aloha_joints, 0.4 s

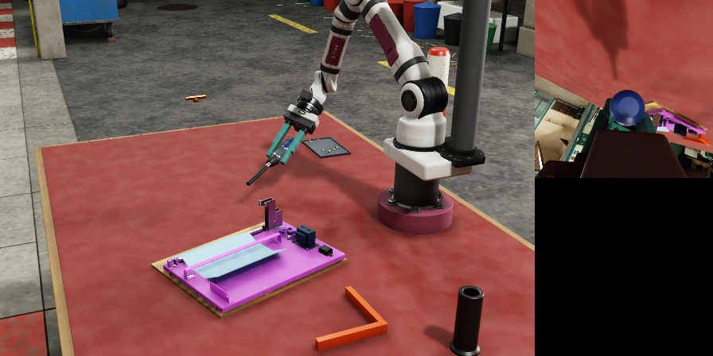R joints 78 41 116 40 70 -13, 237 -266 854, 69 34 -64, -61 75 -26, 29. Camera 795 1218 1456, -31 -87 -38, -94 34 -2
[1.369, 0.719, 2.027, 0.706, 1.220, -0.225, 0.37]

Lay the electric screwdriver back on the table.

[1.685, 0.842, 2.136, 0.883, 1.251, -0.299, 0.00]
